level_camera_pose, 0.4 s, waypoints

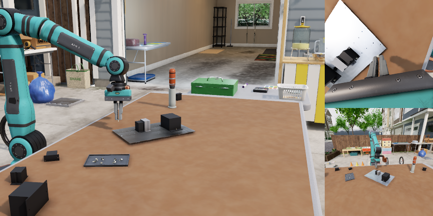R -194 412 1458, 0 99 -14, -100 0 3, 6. Camera 475, 0 25 97, 100 0 0
R451603614500599486400500503006

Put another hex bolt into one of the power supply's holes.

R466604619513595471408500461001
